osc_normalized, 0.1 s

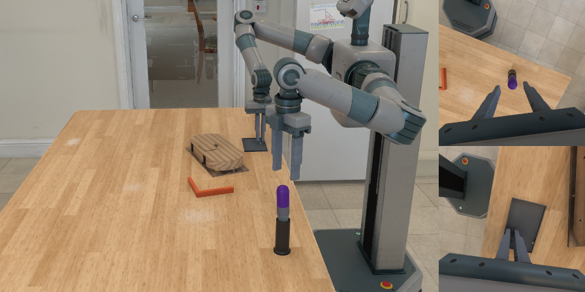R 403 -136 785, 0 -1 -100, 100 8 0, 10. L 431 699 1004, -1 0 -100, -50 87 0, 64. Base. Camera 646 1947 1562, -3 -93 -36, -100 4 -1

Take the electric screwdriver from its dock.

[0.000, 0.000, 0.000, 0.000, 0.000, 0.000, 0.84, 0.006, 0.003, -0.025, -0.008, 0.014, 0.000, 0.05, 0.000, 0.000, 0.000]
